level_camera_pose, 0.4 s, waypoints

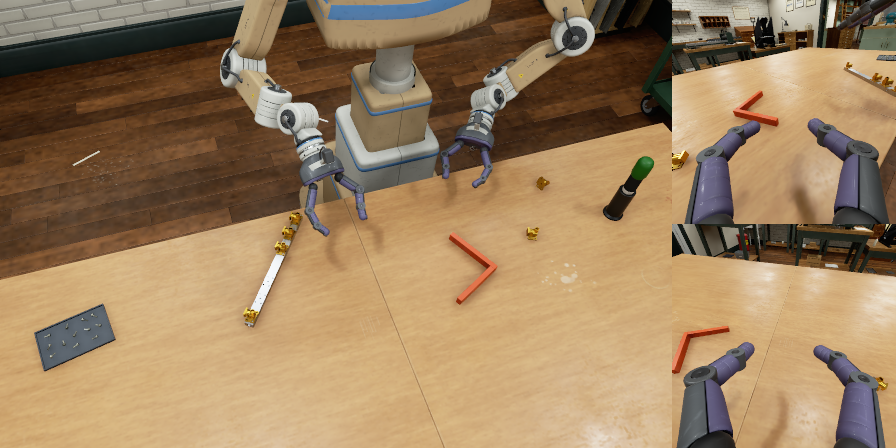R 23 945 693, 41 47 -78, -89 0 -46, 69, tips 0 -43 146, 0 43 146. L 308 1037 891, -36 24 -90, -92 3 38, 56, tips 0 36 146, 0 -36 147. Base. Camera 1131, 1 81 59, 100 -1 0
R506736423541547422411500454069t500500500i500500500 L577759473464524410408503538056t500500500i500500500 B500500500

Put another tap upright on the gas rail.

R506736423540547422411499454070 L600759480450527418415503553044t500493500i500509499 B500501500
